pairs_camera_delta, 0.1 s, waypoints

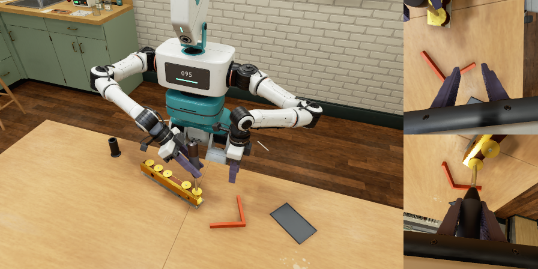R -12 128 971, 65 67 35, 15 -57 81, 37. L 121 150 1000, -2 77 64, 34 -59 73, 45. Base. Camera 895, 2 -77 -64

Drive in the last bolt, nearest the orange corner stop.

R: position x=+0 y=-2 z=+0 rotation rx=+0.2 ry=+0.0 rz=+0.0 grip=-10 | L: position x=+0 y=+0 z=+0 | base forward=+0 left=+0 turn_left=+0.0
